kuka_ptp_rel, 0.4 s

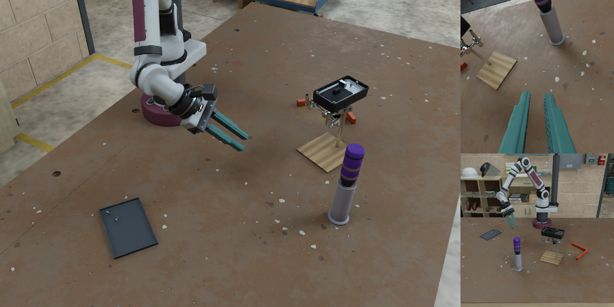R joints 57 28 117 43 66 62, 341 -201 163, 61 40 -68, 11 -90 -42, 17. Camera 682 -855 767, -37 66 -66, 87 49 1

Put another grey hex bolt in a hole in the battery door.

PTP_REL {A1 5.29, A2 1.87, A3 -3.78, A4 -12.77, A5 -10.80, A6 31.27}
